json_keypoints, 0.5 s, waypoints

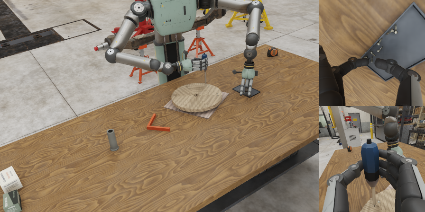R 460 58 975, 3 100 -1, 100 -3 1, 25, tips 0 -23 145, 23 19 147, 0 19 146, -23 19 146. L 609 273 787, 17 -14 -98, -79 58 -22, 9, tips 0 14 129, 23 -99 133, 0 -13 131, -23 -100 132. Base. Camera 2112 -591 1801, -83 17 -53, 27 96 -11
{"right": {"points": [456.6, -62.3, 976.2, 438.1, 58.4, 974.4, 482.8, 56.9, 975.0], "thumb": [0.0, -23.2, 144.8], "index": [23.0, 19.5, 146.6], "middle": [0.0, 19.2, 145.9], "ring": [-23.0, 18.9, 145.8]}, "left": {"points": [589.0, 289.4, 903.9, 597.8, 281.1, 783.6, 621.0, 264.2, 790.1], "thumb": [0.0, 14.4, 128.8], "index": [23.0, -98.6, 132.7], "middle": [0.0, -12.7, 130.7], "ring": [-23.0, -99.6, 131.9]}, "base": [0.0, 0.0, 0.000]}

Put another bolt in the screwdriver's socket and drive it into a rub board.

{"right": {"points": [455.7, -63.2, 969.5, 444.5, 57.3, 968.5, 475.3, 56.2, 968.7], "thumb": [0.0, 7.1, 131.7], "index": [23.0, 1.6, 140.4], "middle": [0.0, 0.2, 138.8], "ring": [-23.0, -0.7, 137.3]}, "left": {"points": [588.5, 289.5, 904.6, 597.3, 281.2, 784.3, 620.6, 264.2, 790.8], "thumb": [0.0, 14.7, 128.9], "index": [23.0, -102.6, 128.8], "middle": [0.0, -11.9, 130.6], "ring": [-23.0, -102.8, 128.6]}, "base": [0.2, -0.5, 0.000]}
